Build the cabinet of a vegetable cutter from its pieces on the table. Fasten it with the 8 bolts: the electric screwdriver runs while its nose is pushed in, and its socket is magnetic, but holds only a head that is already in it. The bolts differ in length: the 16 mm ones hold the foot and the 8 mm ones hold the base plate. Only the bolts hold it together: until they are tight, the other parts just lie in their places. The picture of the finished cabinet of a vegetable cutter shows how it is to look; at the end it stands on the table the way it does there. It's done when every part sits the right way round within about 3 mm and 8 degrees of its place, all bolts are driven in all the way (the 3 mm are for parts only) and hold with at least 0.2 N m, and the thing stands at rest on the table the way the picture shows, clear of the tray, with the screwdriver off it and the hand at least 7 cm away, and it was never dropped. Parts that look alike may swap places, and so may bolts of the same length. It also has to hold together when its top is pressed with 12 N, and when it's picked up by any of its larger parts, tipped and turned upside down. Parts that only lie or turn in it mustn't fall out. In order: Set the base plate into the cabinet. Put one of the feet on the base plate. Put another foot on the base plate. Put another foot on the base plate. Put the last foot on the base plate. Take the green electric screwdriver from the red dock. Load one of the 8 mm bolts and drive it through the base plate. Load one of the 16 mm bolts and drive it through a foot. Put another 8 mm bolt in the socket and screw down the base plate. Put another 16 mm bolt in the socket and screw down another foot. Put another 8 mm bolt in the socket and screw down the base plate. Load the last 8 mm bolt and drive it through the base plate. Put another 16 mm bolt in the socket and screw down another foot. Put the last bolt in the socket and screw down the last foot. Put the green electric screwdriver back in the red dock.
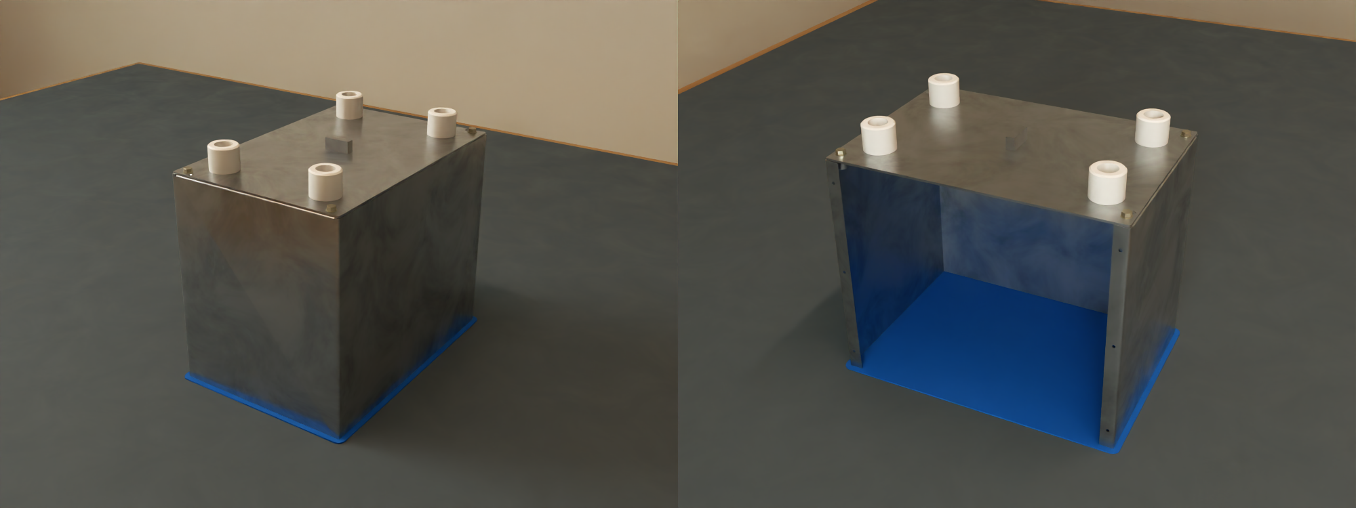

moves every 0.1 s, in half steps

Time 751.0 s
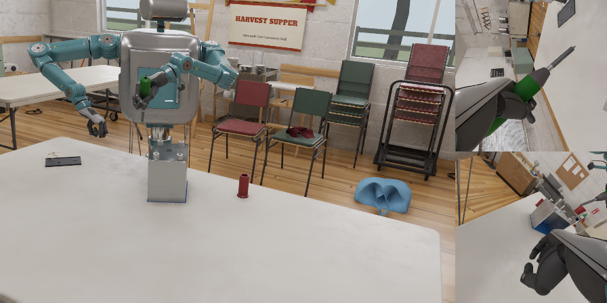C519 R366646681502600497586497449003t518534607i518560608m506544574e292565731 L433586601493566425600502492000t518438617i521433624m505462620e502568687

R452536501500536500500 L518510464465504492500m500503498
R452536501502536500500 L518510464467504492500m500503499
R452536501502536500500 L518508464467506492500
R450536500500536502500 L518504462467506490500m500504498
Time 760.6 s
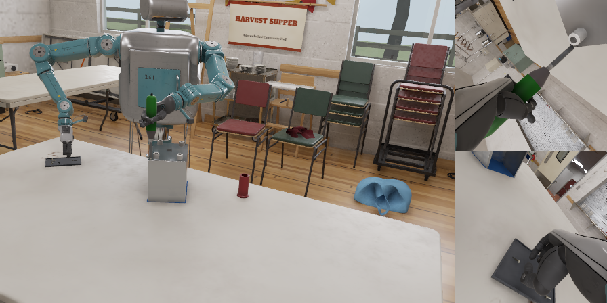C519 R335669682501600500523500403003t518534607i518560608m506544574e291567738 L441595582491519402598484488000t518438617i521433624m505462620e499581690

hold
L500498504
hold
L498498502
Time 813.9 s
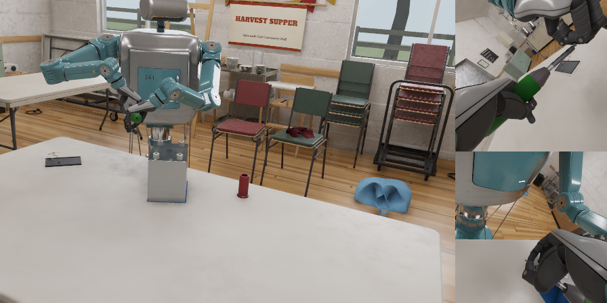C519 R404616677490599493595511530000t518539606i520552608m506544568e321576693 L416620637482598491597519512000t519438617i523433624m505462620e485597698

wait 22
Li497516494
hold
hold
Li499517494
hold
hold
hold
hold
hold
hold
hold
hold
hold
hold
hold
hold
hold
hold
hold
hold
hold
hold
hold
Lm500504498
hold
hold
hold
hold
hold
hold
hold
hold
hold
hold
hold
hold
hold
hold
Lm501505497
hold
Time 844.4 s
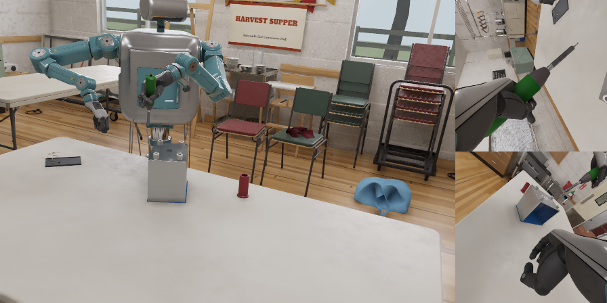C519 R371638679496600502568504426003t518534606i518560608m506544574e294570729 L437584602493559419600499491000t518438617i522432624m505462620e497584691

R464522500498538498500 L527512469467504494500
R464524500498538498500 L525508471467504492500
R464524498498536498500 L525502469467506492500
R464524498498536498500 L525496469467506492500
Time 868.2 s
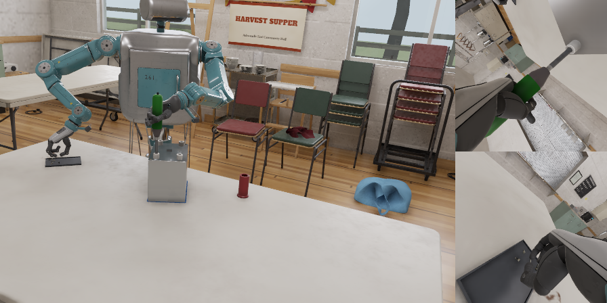C519 R324669678495600495420493440003t518534606i518560608m506544574e298585735 L445595587490519402598486487000t518438617i522432624m505462620e499591695

hold
L500510502
Lm500505497
hold
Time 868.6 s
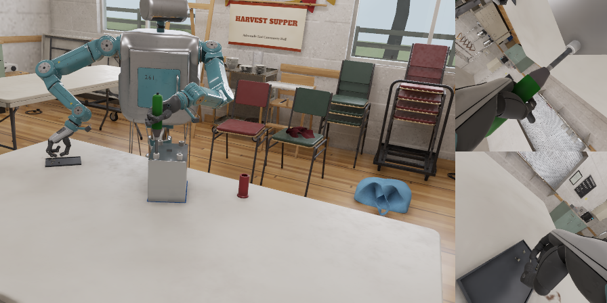C519 R324669678495600495420493440003t518534606i518560608m506544574e298585735 L445595587490519402598486488000t518438617i522432624m505462620e499591696

hold
hold
L500510500
hold
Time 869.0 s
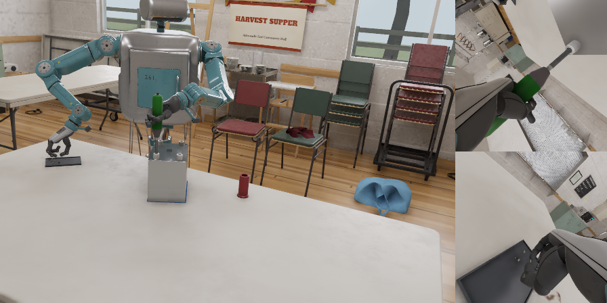C519 R324669678495600495420493440003t518534606i518560608m506544574e298585735 L445595587490519402598486488000t518438617i522432624m505462620e499591696

hold
hold
hold
L502510502t505484490
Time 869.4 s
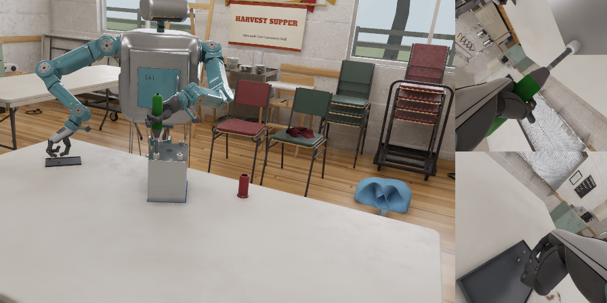C519 R324669678495600495420493440003t518534606i518560608m506544574e298585735 L445595587490519402598486488000t518438617i522432624m505462620e499591696

hold
L500510500
hold
hold
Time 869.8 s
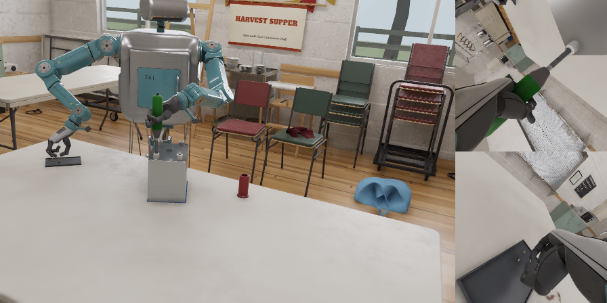C519 R324669678495600495420493440003t518534606i518560608m506544574e298585735 L445595587490519402598486488000t518438617i522432624m505462620e499591696

hold
L500510502
hold
hold
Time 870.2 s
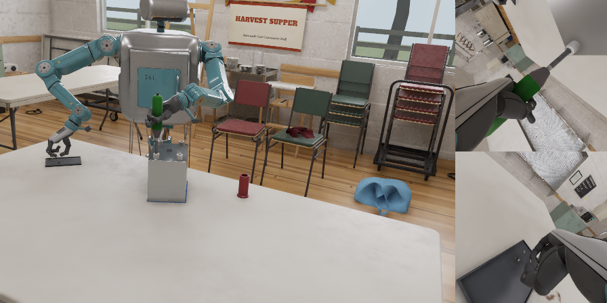C519 R324669678495600495420493440003t518534606i518560608m506544574e298585735 L445595587491519402598486488000t518438617i522432624m505462620e499591696

hold
hold
hold
hold
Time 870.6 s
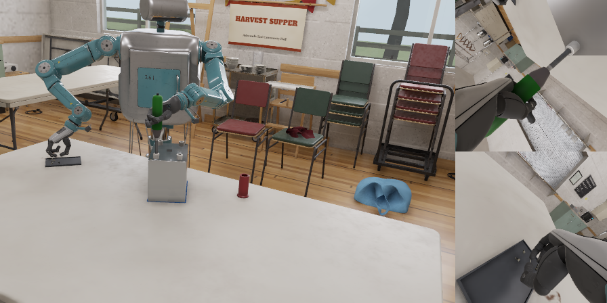C519 R324669678495600495420493440003t518534606i518560608m506544574e298585735 L445595587490519402598486487000t518438617i522432624m505462620e499591696

hold
hold
hold
L502502500
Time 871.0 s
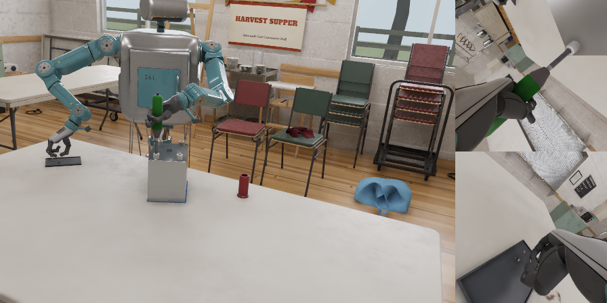C519 R324669678495600495420493440003t518534606i518560608m506544574e298585735 L445595587490519402598486487000t518438617i522432624m505462620e499591696

L502486500
L500470500
L500456500
L500458502
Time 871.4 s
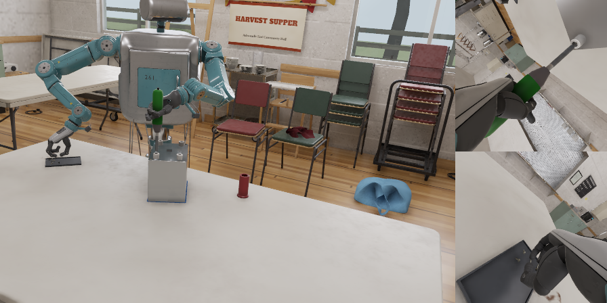C519 R324669678495600495420493440003t518534606i518560608m506544574e298585735 L445589587490518402598485488000t519438617i522432624m505462620e500589695

hold
L500494500
hold
hold
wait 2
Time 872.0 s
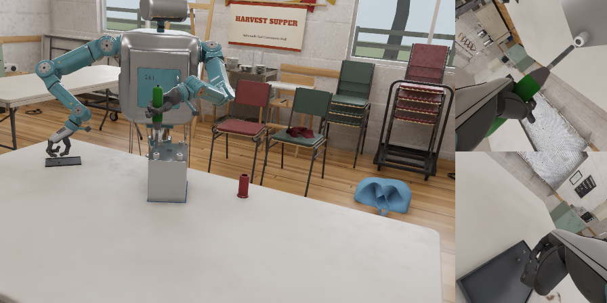C519 R324669678495600495420493440003t518534606i518560608m506544574e298585735 L445588587490518402598485488000t519438617i522432624m505462620e500589694

hold
hold
hold
hold
hold
hold
hold
Lt504484490
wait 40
R502502498
R505508489500496500500
R508512481500492500500
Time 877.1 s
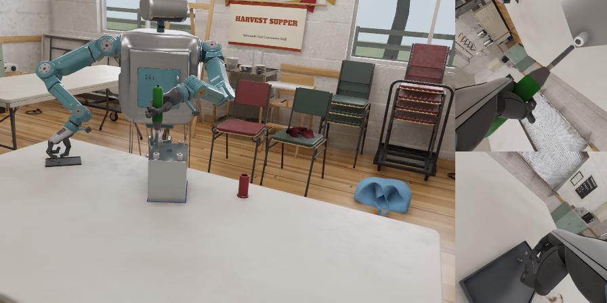C519 R325670677495600495421493439003t518534606i518560608m506544574e298586734 L445588587490518402598485488000t519438617i522432624m505462620e500589694

R508514479500492500500 Lt503484490
R508516481500494500500 Lm500504498
R505516487500496500500
R504514496e505504491 Lt504484490
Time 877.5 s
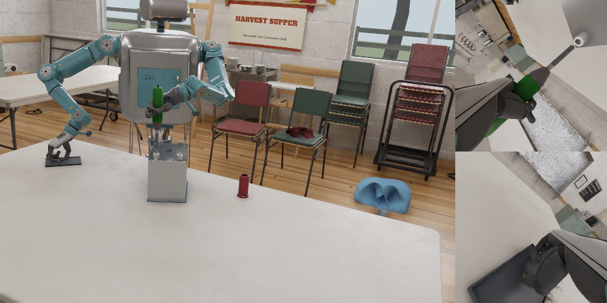C519 R326673673495600495424493436003t518534606i518560608m506544574e300589733 L445588587490518402598485488000t518438617i522432624m505462620e500589694

R502508500500498500500
hold
hold
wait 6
R498504500
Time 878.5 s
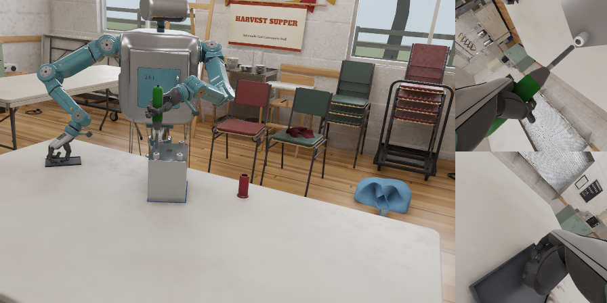C519 R326674673495600495424493435003t518534606i518560608m506544574e301589732 L445588587490518402598485488000t518438617i522432624m505462620e500588695

R498506500 Lm501505497
R500508500
R502508500
R500500500 Lm500503498
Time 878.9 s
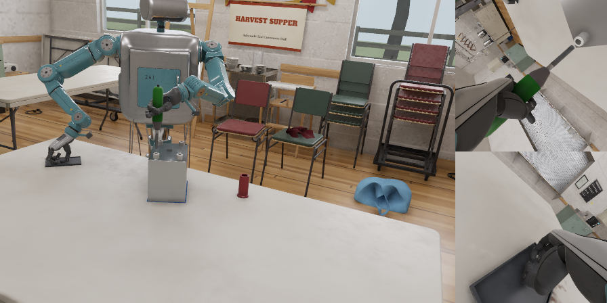C519 R326675673495600495424493435002t518535606i518560608m506544574e301590732 L445588587490518402598485488000t518438617i522432624m505462620e500588695

Rt500499501
hold
Lm500505497
hold
Rt500499501
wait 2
Ri500499500
R502500502t500504500i500495500
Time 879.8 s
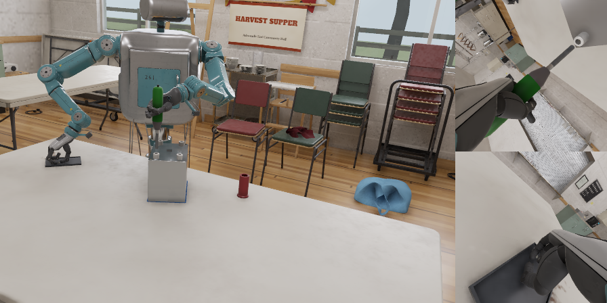C519 R326675673495600495424493435002t518534606i518560608m506544574e301589732 L445588587490518402598485488000t518438617i522432624m505462620e500588695

hold
Ri501495500
Rt500502500i501495500
Ri501495500
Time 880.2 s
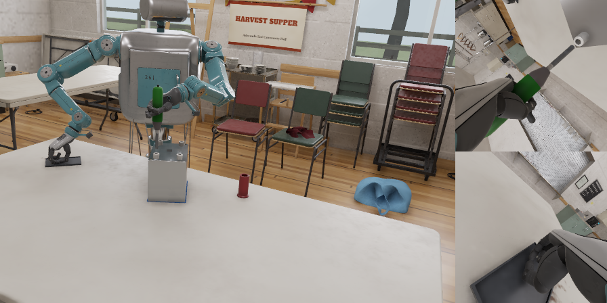C519 R326675673495600495424493435000t518538606i519553608m507544574e301590732 L445588587490518402598485488000t518438617i522432624m505462620e500588694

Rt500502500
R500502500t500503500
Rt500500499i500498499
Rt500501498i500497498m500500497
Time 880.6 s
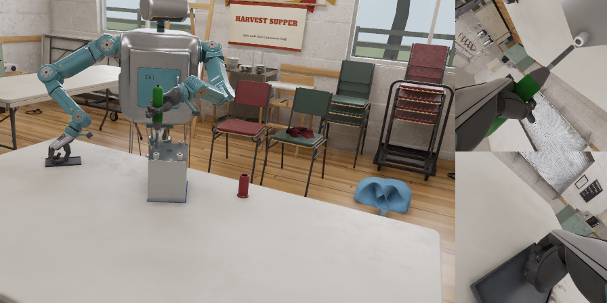C519 R326675673495600495424493435000t518539606i519551608m507544574e301590732 L445588587490518402598485488000t518438617i522432624m505462620e500588695

hold
Rt500502499i500498499m500500497
Rm500500497
Rm500500497
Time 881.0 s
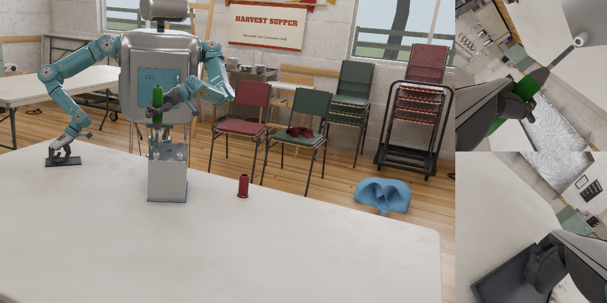C519 R326675673495600495424493435000t518538606i519551608m507544571e301590732 L445588587490518402598485488000t518438617i522432624m505462620e500588695

R500502500
hold
hold
hold
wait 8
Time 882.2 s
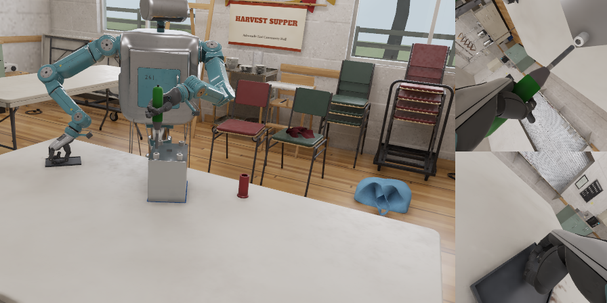C519 R326675673495600495424493435000t518538606i519551608m507544569e301590732 L445588587490518402598485488000t518438617i522432624m505462620e500588695

Re522556570
hold
hold
hold
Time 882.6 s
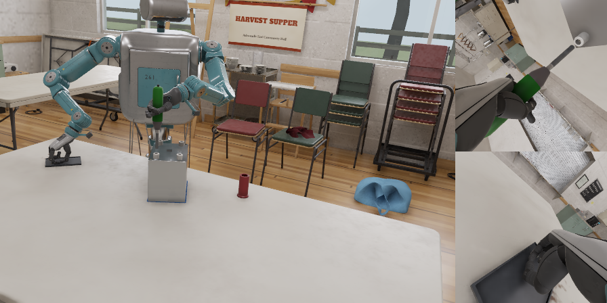C519 R326675673495600495424493435000t518538606i519551608m507544569e304596741 L445588587490518402598485487000t518438617i522432624m505462620e500588694

R498502500
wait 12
Lm500504498
hold
hold
hold
hold
Lm501505497
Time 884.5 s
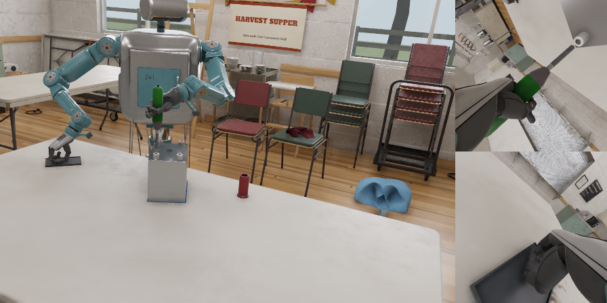C519 R326675673495600495424493435000t518538606i519551608m507544569e304596741 L445588587490518402598485488000t518438617i522432624m505462620e500588695

hold
hold
Lm500503499
Lt505484490
hold
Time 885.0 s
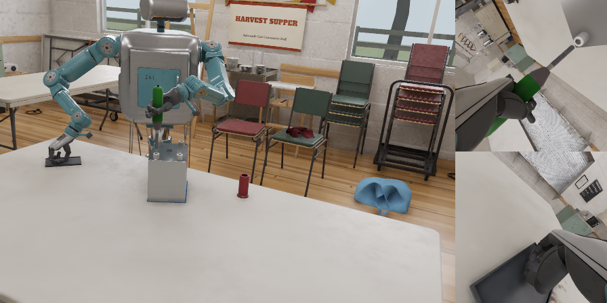C519 R326675673495600495424493435000t518538606i519551608m507544569e304596741 L445588587490518402598485488000t518438617i522432624m505461621e500588695

Lm501505497
Lm501506496
Lm501505496
Lm500504498
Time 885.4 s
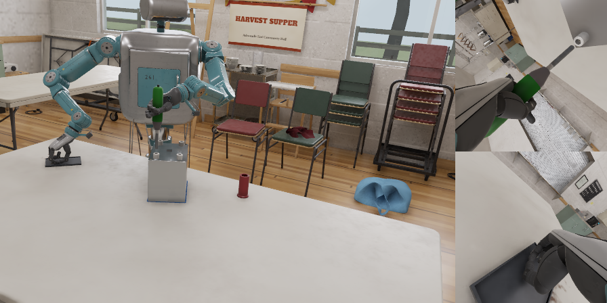C519 R326675673495600495424493435000t518538606i519551608m507544569e304596741 L445588587490518402598485488000t518438617i522432624m505463619e500588695

Lm500502499
Lm500503499
Lm500505497
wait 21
Lm501506496
hold
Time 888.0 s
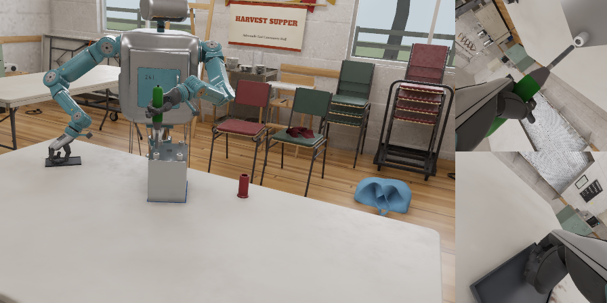C519 R326675673495600495424493435000t518538606i519551608m507544569e304596741 L445588587490518402598485488000t519438617i522432624m505462620e500588695

Lm501505497
Lt504484490m500503498
Lm500503499
hold
Lm500504498
Lm501505496
hold
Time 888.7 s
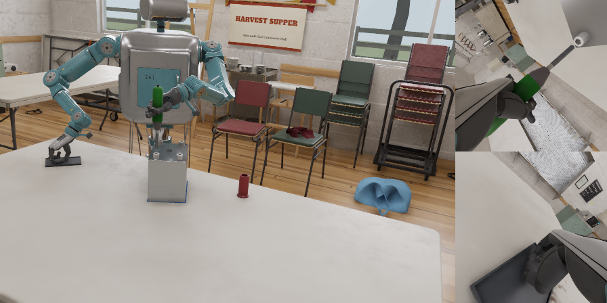C519 R326675673495600495424493435000t518538606i519551608m507544569e304596741 L445588587490518402598485488000t518438617i522432624m505462620e500588695

Lm500505497
Lm500503499
hold
Lm500504498
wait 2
Lm501505497
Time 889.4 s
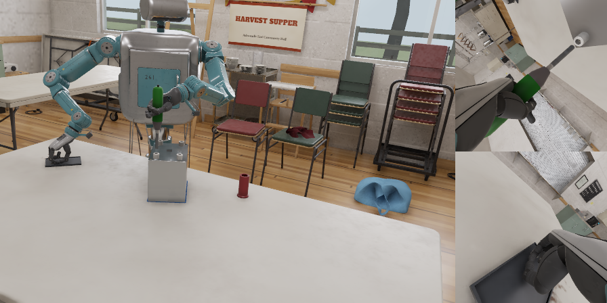C519 R326675673495600495424493435000t518538606i519551608m507544569e304596741 L445588587490518402598485488000t518438617i522432624m505462620e500588695

hold
hold
Lm500503498
hold
hold
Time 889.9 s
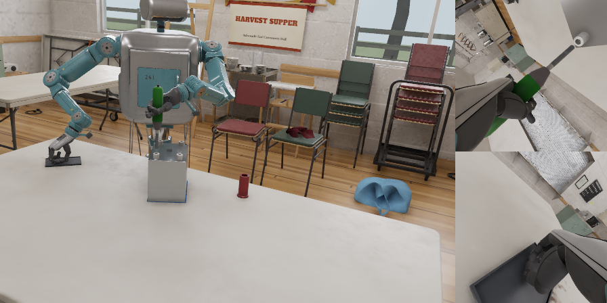C519 R326675673495600495424493435000t518538606i519551608m507544569e304596741 L445588587490518402598485488000t518438617i522432624m505462620e500588695

Lm500505497
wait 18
Lm500504498
hold
hold
hold
hold
hold
hold
Lm501505497
hold
hold
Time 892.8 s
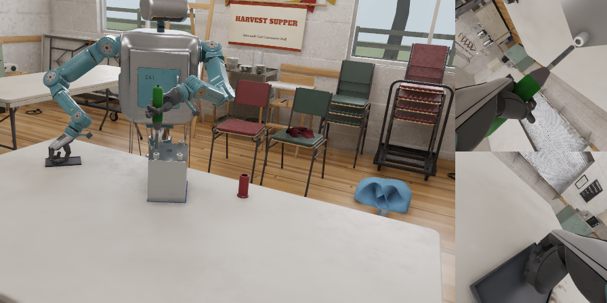C519 R326675673495600495424493435000t518538606i519551608m507544569e304596741 L445588587490518402598485488000t518438617i522432624m505462619e500588695

Lm500503498
Lm500503499
hold
Lm500504498
Lm501505496
Lm501506496
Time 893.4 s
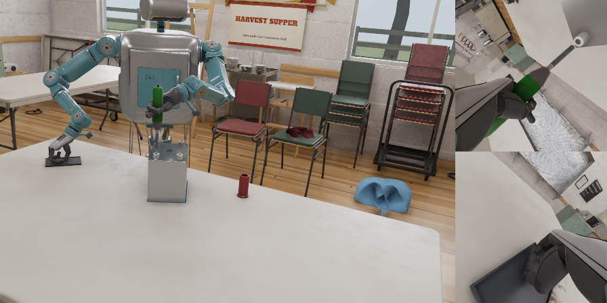C519 R326675673495600495424493435000t518538606i519551608m507544569e304596741 L445588587490518402598485488000t518438617i522432624m505462620e500588695

Rt500501500 Lm500505497
Lm500503499
hold
Lm500504498
hold
Lm501505497
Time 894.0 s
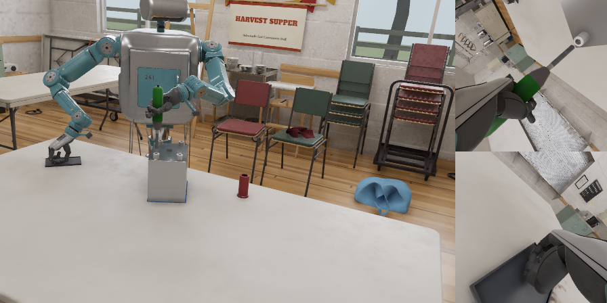C519 R326675673495600495424493435000t518538606i519551608m507544569e304596741 L445588587490518402598485488000t518438617i522432624m505462620e500588695

hold
hold
Lm500503498
hold
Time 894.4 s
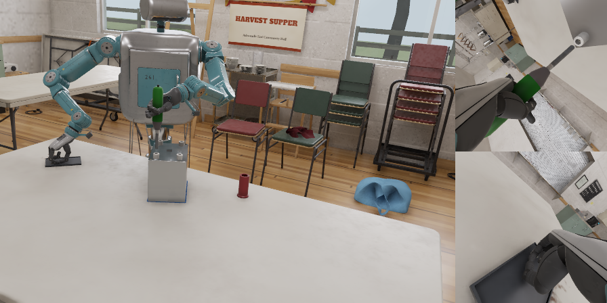C519 R326675673495600495424493435000t518538606i519551608m507544569e304596741 L445588587490518402598485488000t518438617i522432624m505462620e500588695

hold
Lm501505497
hold
hold
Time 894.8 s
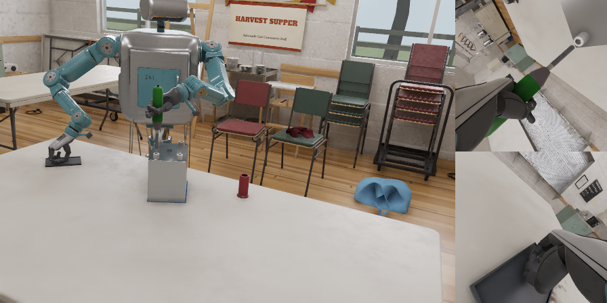C519 R326675673495600495424493435000t518538606i519551608m507544569e304596741 L445588587490518402598485488000t518438617i522432624m505462620e500588695

Lm500503498
Lm500503499
hold
Lm500504497
Lm501506496
hold
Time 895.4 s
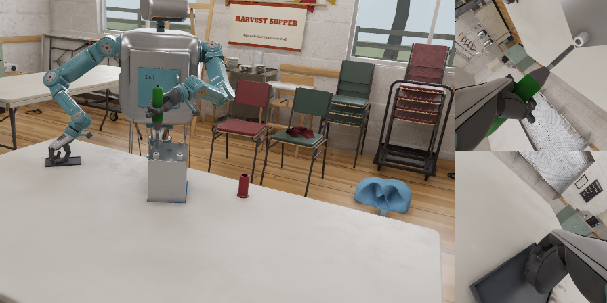C519 R326675673495600495424493435000t518538606i519551608m507544569e304596741 L445588587490518402598485488000t518438617i522432624m505462619e500588695

Lm500504498
Lm500503499
hold
Lm500504497
Lm501505497
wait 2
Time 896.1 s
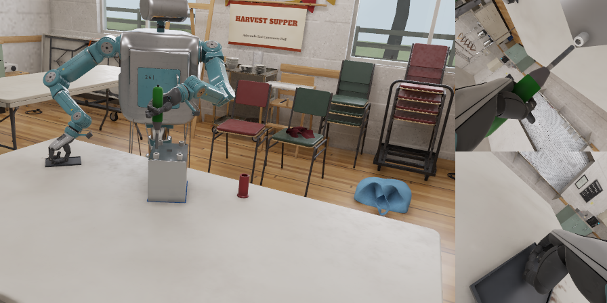C519 R326675673495600495424493435000t518538606i519551608m507544569e304596741 L445588587490518402598485488000t518438617i522432624m505462620e500588695

Lm500503498
hold
hold
Lm500505497
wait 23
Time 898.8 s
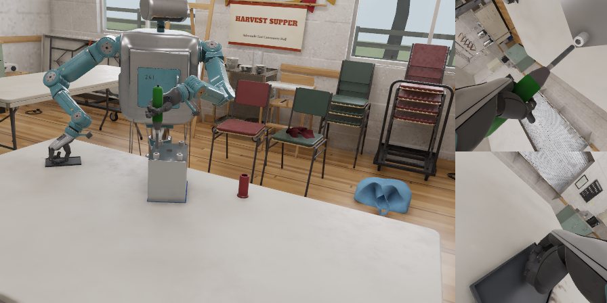C519 R326675673495600495424493435000t518538606i519551608m507544569e304596741 L445588587490518402598485488000t518438617i522432624m505462620e500588695

R502484502500498500500 L497500506506500501500
R506462503500494500500 L493502513512498503500
R516454502500482500500t500502499 L492504519519498504500m500504498
R528460501500472500500 L490504521521498504500
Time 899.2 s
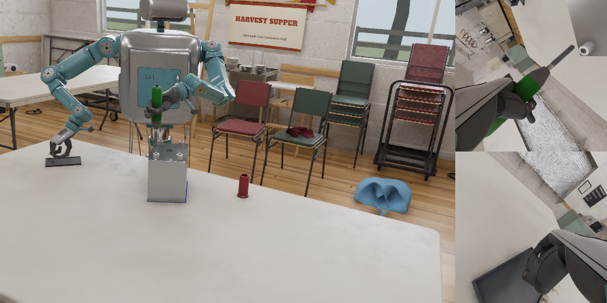C519 R329668674495600495431493428000t518538606i519551608m507544569e301593741 L444589590491527404598488487000t518438617i522432624m505462620e500589695

R536468500500464500500 L488504521523496506500
R538474500500462500500 L488502521523496506500
R536476502502462500500 L489498523523498506500
R537476504502464500500 L489494523523498504500
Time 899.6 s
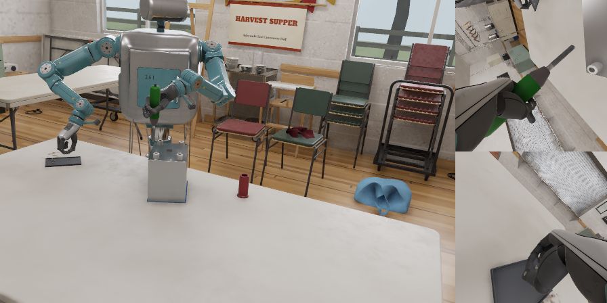C519 R337662674496600494453493412000t518538606i519551608m507544569e298587741 L442590595492541409599493488000t518438617i522432624m505462620e501588694

R537474504500464500500 L488492521523496504500
R536476502500462500500 L488492521523496506500m501505497
R536476502500462500500 L488492521523498506500
R536476502500462500500 L488490521521498506500
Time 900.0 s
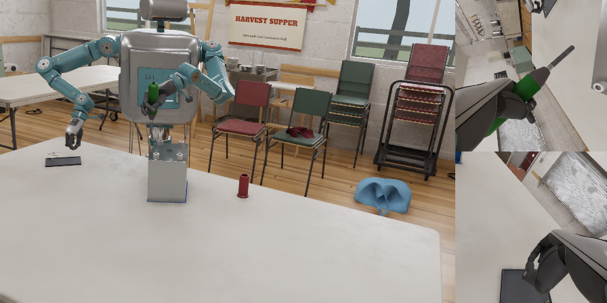C519 R345657674498600493479493403000t518538606i519551608m507544569e296582740 L439590600492554416599498490000t518438617i522432624m505462620e500586693

R536476502502464500500 L488490521521498506500m500503499
R536476500502464500500 L490490521523496506500t505484490
R536474500500462500500 L490490521523496504500
R536474502500462500500 L490490521523498504500m501505496
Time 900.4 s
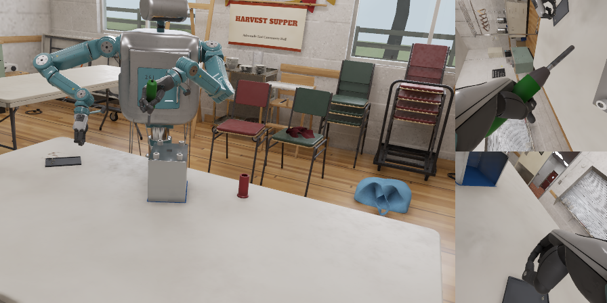C519 R353652674499600493507494400000t518538606i519551608m507544569e294578739 L437588605492566425600502492000t518438617i522432624m505461621e499584692

R538476502500462498500 L488492521523498506500
R536476502502464500500 L488494521523496506500m501505497
R536474502502464500500 L488496521523496506500m500502499
R539474504500462500500 L490498521521498506500m500502500
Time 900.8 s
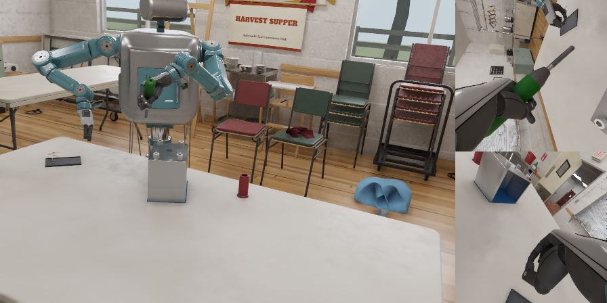C519 R360647675500600494530494405000t517538606i519551608m507544569e293575737 L435588609492575435600507495000t518438617i522432624m505462619e497582691

R536476502500462500500 L490502519521498506500m500503499
R536476502502462500500 L490504519523498504500m500505497
R536474502502464500500 L488508519523496504500
R536474502500464498500 L488514521523496506500
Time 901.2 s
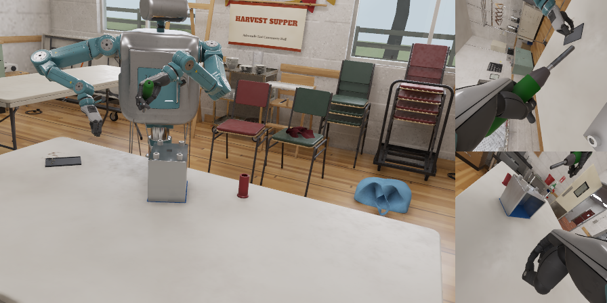C519 R369641675502600495558495419000t517538606i519551608m507544569e294574734 L432590614490585448599511499000t518438617i522432624m505462620e495581690

R536476502500462500500 L490520521523498506500
R536478500502462500500 L490522521521498506500
R538478500502462500500 L490526521521496506500
R538476500500462500500 L490530521521496504500
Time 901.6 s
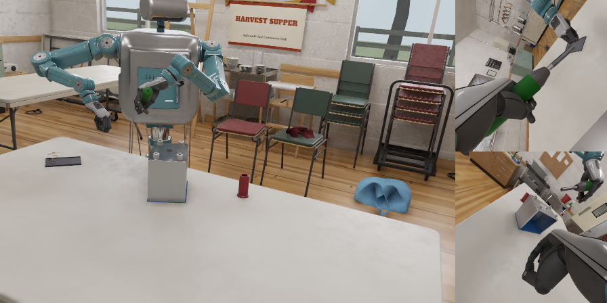C519 R377636675503600496578495438000t517538606i519551608m507544569e295575729 L430596619488591461599515503000t519438617i522432624m505462620e494583691

R536476502500464500500 L490534521523498504500
R536476502502464500500 L490540521523498506500
R536476502502462500500e518508462 L492544519521498506500
R538476502500462500500 L492546519521498504500
